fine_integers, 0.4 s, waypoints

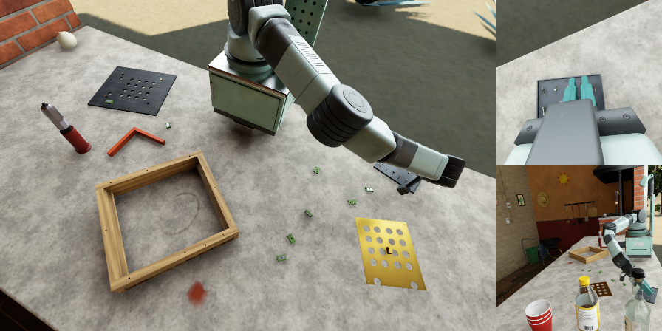R -31 595 38, -65 16 -74, 23 97 1, 11. Camera 604 231 644, -51 -19 -84, -44 89 6
-3139,59535,3828,-2788,-23884,-1181,1112

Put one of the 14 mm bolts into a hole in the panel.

-2882,59488,2753,-2690,-22293,-1385,1112
